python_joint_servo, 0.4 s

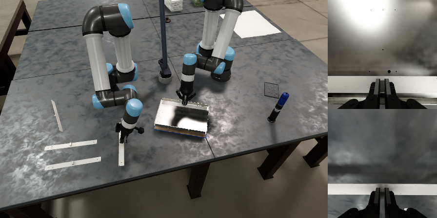R joints -1 12 126 136 110 -84, 502 -377 57, -6 -34 -94, 99 -13 -1, 7. L joints 41 6 138 163 96 -165, 324 44 75, 31 -14 -94, -43 -90 -1, 7. Camera 1227 -321 1076, -65 16 -74, 24 97 0
right.servo_j([-0.025, 0.210, 2.202, 2.377, 1.917, -1.464])
right.gripper.move(0.007)
left.servo_j([0.719, 0.103, 2.408, 2.837, 1.675, -2.885])
left.gripper.move(0.007)

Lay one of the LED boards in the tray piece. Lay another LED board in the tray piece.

right.gripper.move(0.000)
left.servo_j([0.717, 0.113, 2.410, 2.850, 1.674, -2.887])
left.gripper.move(0.000)
